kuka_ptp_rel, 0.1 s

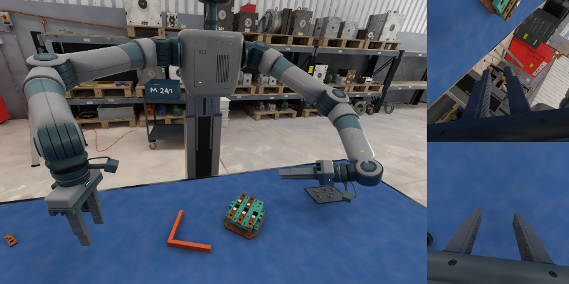R joints 78 54 -95 79 -94 74 -52, 650 -455 109, -1 0 -100, 98 -22 -1, 54. L joints 64 33 -90 54 -36 96 11, 551 175 124, -60 -72 -35, 32 -61 72, 23. Torso joints 771. Base. Camera 1069 -253 551, -86 24 -44, 25 97 4

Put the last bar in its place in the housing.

R: PTP_REL {A1 -0.50, A2 1.39, A3 0.33, A4 -1.40, A5 0.34, A6 -0.29, A7 0.25}
R: GRIP(57.9)
